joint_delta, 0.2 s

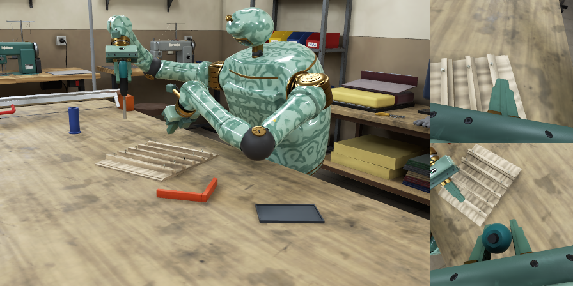R joints 109 64 -52 100 -111 123 -67, 545 -293 236, 17 47 -86, 94 -35 -1, 30. L joints 88 18 -68 115 -127 79 -22, 461 -109 78, 0 -71 -70, -100 1 0, 0. Torso joints 118. Base. Camera 1206 1175 439, -57 -78 -26, -81 58 2

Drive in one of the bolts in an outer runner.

R450464546556528485519472 L501493495496493501505500 T502 B500500500
